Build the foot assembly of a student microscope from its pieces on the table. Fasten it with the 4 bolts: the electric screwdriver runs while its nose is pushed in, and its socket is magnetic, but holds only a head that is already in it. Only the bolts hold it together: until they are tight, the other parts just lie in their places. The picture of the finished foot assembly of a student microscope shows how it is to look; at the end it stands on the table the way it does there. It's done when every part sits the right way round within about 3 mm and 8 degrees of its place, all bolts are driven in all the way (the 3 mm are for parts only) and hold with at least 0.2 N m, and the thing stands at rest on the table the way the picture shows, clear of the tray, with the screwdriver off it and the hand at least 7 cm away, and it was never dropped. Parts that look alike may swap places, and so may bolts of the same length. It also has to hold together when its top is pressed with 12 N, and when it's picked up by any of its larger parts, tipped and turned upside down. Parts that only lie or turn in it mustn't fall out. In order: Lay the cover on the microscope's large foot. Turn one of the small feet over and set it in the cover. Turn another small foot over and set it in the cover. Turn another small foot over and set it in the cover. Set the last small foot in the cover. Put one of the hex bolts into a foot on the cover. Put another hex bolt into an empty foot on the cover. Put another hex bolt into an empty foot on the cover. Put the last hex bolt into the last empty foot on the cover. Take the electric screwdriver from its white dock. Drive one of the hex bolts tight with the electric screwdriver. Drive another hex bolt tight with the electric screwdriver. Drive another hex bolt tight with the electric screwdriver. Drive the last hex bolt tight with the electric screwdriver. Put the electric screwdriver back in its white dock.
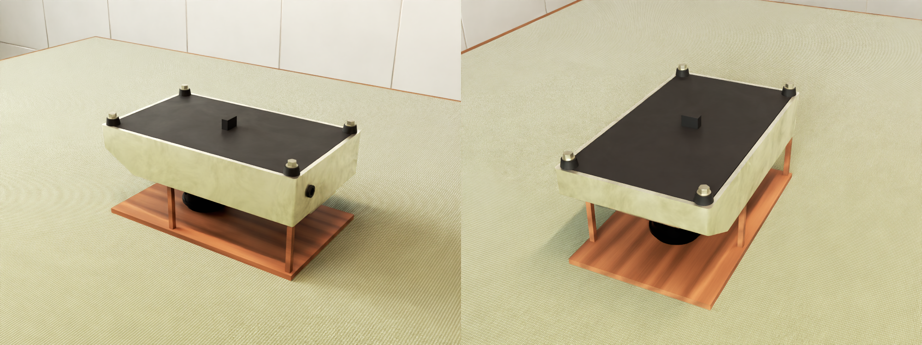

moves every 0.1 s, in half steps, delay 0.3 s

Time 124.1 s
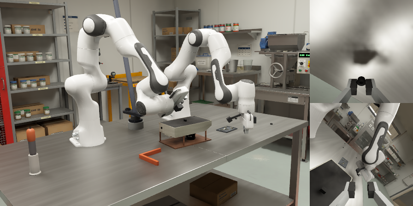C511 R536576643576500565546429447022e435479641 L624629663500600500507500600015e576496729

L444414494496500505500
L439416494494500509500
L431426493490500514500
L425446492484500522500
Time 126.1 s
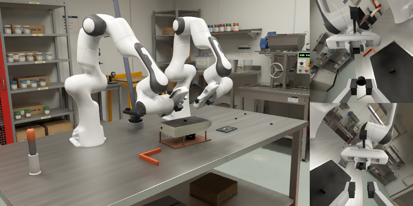C511 R536576643576500565546429447022e435479641 L552580653426517435463570561015e557477753

L486498490497500502500
hold
hold
hold
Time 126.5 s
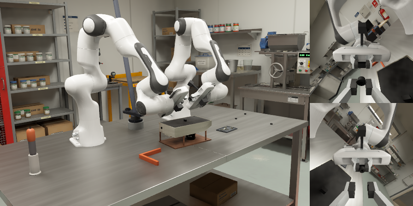C511 R537576644576500565546429447022e435479641 L545576650425500434454571553015e558478749

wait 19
R501500502
R505500504
R509500509
R515500514
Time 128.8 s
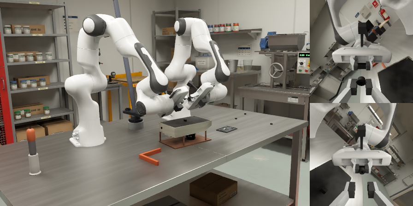C511 R536576643576500565546429447022e435479641 L544576649425500434454571552015e559479748

R521498519
R523498518
R520500515
R515500511
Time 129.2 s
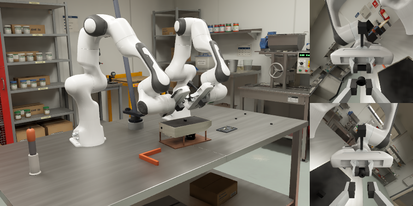C511 R539576646576500565546429447022e436479642 L544576649425500434454571552015e559479748

R511500509
R506500505
R502500503
hold
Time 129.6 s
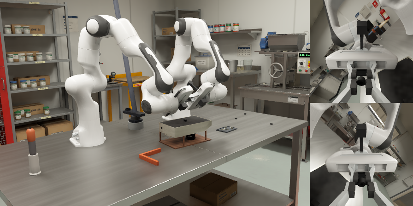C511 R543576649576500565546429447022e438480642 L543576649425500434454571552015e559479748

R501498502500500500478
hold
hold
hold
hold
